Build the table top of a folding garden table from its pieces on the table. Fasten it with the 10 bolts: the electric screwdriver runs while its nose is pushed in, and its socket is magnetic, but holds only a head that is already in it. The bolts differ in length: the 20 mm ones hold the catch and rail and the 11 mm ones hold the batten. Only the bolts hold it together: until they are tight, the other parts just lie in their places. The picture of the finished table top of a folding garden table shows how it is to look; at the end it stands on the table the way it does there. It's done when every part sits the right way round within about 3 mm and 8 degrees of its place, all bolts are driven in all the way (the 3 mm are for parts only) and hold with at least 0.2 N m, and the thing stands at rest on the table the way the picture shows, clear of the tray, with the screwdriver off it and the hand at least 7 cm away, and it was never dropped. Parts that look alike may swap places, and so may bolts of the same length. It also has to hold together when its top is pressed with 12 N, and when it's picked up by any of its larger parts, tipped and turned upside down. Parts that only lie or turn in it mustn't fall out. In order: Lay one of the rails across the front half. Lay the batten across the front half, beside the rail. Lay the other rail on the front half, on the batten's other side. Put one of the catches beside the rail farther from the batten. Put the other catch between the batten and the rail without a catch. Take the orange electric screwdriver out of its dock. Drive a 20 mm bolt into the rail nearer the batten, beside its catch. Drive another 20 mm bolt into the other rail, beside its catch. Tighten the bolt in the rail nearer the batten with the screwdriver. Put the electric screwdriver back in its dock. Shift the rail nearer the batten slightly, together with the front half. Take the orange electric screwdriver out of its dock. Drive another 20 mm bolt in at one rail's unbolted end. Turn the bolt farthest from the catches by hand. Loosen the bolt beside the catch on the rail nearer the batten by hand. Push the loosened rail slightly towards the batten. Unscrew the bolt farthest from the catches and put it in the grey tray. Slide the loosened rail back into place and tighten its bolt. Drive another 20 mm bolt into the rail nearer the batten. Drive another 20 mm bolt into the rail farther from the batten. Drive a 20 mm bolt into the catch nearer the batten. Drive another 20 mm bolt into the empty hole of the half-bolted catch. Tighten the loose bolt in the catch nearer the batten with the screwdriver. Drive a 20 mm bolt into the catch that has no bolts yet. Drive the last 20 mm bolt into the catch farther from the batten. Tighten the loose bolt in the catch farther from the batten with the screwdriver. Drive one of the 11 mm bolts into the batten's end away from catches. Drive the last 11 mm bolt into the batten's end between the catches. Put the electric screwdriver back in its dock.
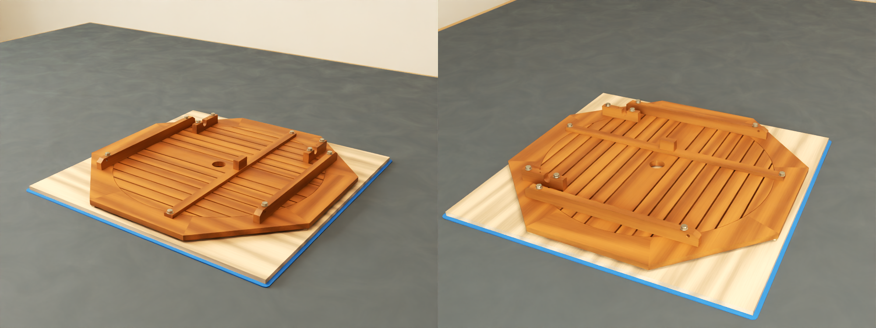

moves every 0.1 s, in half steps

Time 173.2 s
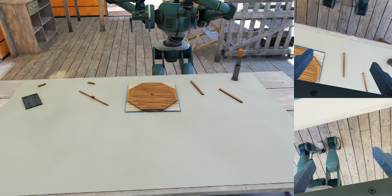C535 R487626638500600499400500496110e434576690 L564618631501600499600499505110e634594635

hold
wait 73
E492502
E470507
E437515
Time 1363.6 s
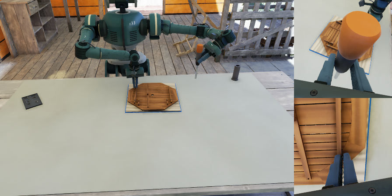C535 R478696568500600500402500481004e406626557 L572641551422561484479498598029e593624632

hold
hold
hold
hold
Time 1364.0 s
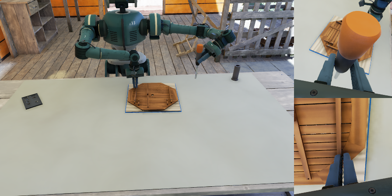C535 R478696568500600500402500481004e406626557 L572641551422561484479498598029e593624632

hold
hold
hold
hold
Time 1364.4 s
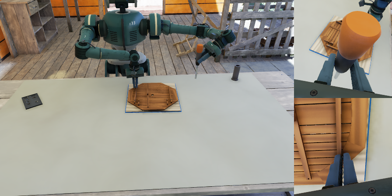C535 R478696568500600500402500481004e406626557 L572641551422561484479498598029e593624632

hold
hold
hold
hold
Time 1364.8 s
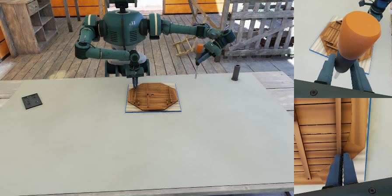C535 R478696568500600500402500481004e406626557 L572641551422561484479498598029e593624632

hold
hold
hold
hold
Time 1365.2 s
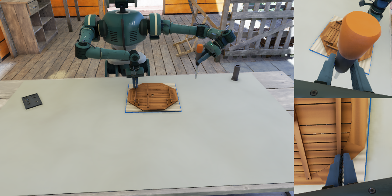C535 R478696568500600500402500481004e406626557 L572641551422561484479498598029e593624632

hold
R500500500500496500500
R500500500500486500500
R500500500500480500500
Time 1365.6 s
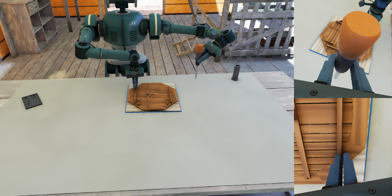C535 R478696568500600500403500477004e406626557 L572641551422561484479498598029e593624632

R500500500500478500500
R500500500500478500500
R500500502500478500500
R500500502500478500500
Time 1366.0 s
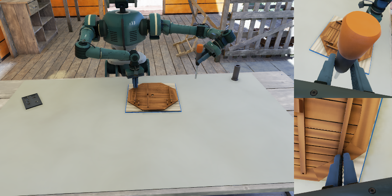C535 R478696568500600500408500461005e406625557 L572641551422561484479498598029e593624632

R500500502500478500500
R500500500500478500500
R500500500500478500500
R500500500500478500500
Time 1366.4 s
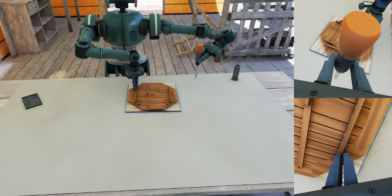C535 R479696568500600500416500446005e406625557 L572641551422561484479498598029e593624632

R500500500500478500500
R500500500500480500500
R500500500500480500500
R500500500500478500500
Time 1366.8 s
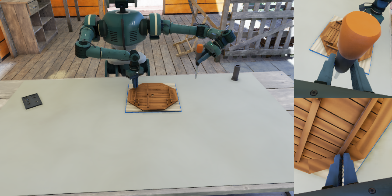C535 R479696568500600500425500434005e407624557 L572641551422561484479498598029e593624632

R500500500500478498500
R500500500500478498500
R500500500500480500500
R500500500500480500500
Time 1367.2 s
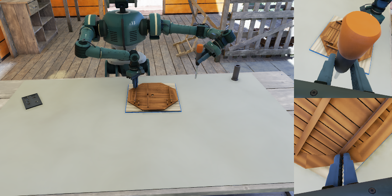C535 R479696568501600500437501422005e406624557 L572641551422561484479498598029e593624632

R500500500500478500500
R500500500500478500500
R500500500500480500500
R500500500500480500500
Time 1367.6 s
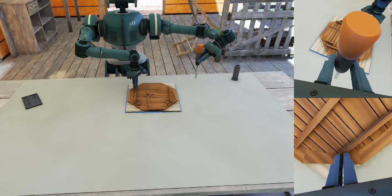C535 R479696568501600500451501413004e407624557 L572641551422561484479498598029e593624632

R500500500500480500500
R500500500500484500500
R500500500500492500500
hold
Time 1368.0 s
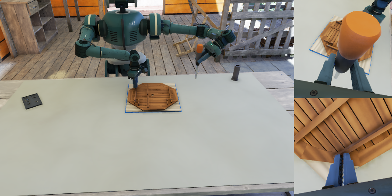C535 R479696568501600501461501408004e407623557 L572641551422561484479498598029e593624632

hold
R500500500500500500500
R500500500500500500514
R500500500500500500507
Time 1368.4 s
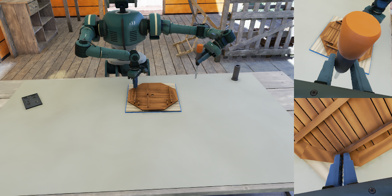C535 R479696568501600501461501408005e407623557 L572641551422561484479498598029e593624632

hold
hold
hold
hold
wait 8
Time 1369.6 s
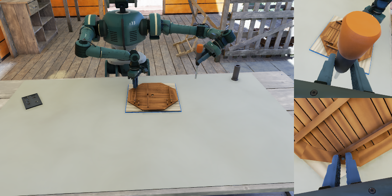C535 R479696568501600501461501408011e407623557 L572641551422561484479498598029e593624632

R500500500500506500500
R500500500500522500500
R500500500500536500500
R498500500500542500500
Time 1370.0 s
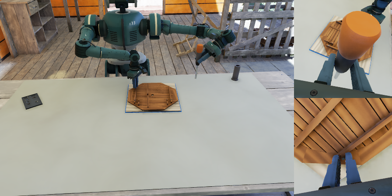C535 R479696568501600500448501415011e407624557 L572641551422561484479498598029e593624632

R498500502500542500500
R500500500500544500500
R500500500500544500500
R498500498500542500500
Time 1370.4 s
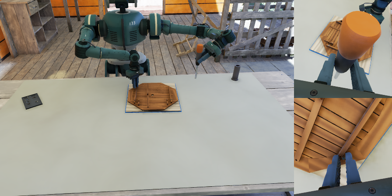C535 R479696568501600500423501436011e406625557 L572641551422561484479498598029e593624632

R498500500500542500500
R500500502500538500500
R500500502500520500500
hold
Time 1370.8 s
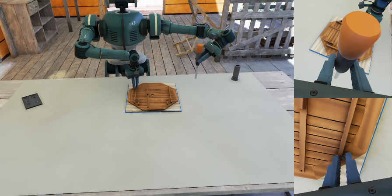C535 R478696568501600500409501458011e406625557 L572641551422561484479498598029e593624632

R500500500500500500500
R502500500
hold
hold
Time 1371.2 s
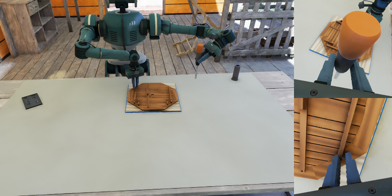C535 R479696568501600500409501458011e406625557 L572641551422561484479498598029e593624632

hold
hold
hold
hold
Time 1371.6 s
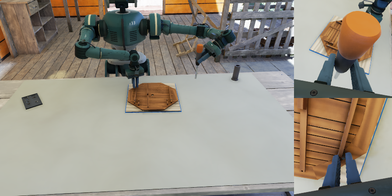C535 R479696568501600500409501458011e406625557 L572641551422561484479498598029e593624632

R500500502500500500488
hold
R500500500
R502500500500500500500
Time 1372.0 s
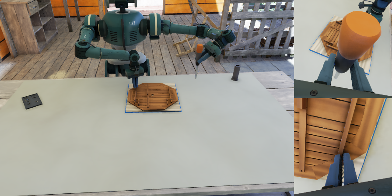C535 R478696568501600500409501458005e406625557 L571641551422561484479498598029e593624632

hold
hold
R500500500
hold
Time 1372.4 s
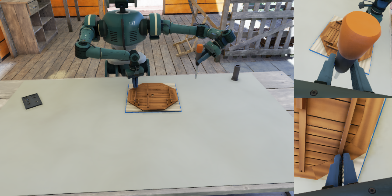C535 R478696568500600500409500458005e406625557 L572641551422561484479498598029e593624632

hold
hold
hold
hold
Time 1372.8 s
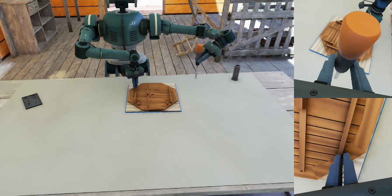C535 R478696568501600500409500458005e406625557 L572641551422561484479498598029e593624632

hold
hold
hold
hold
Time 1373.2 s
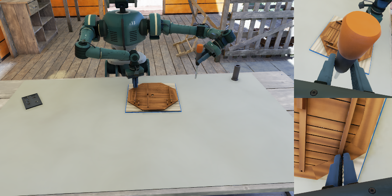C535 R478696568501600500409500458005e406625557 L572641551422561484479498598029e593624632

hold
hold
hold
hold
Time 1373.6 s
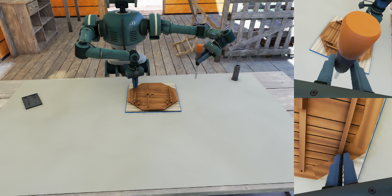C535 R478696568501600500409500458005e406625557 L572641551422561484479498598029e593624632

hold
hold
hold
hold
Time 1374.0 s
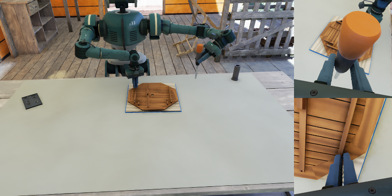C535 R478696568501600500409500458005e406625557 L572641551422561484479498598029e593624632

hold
hold
R500500500500498500500
R500500500500492500500
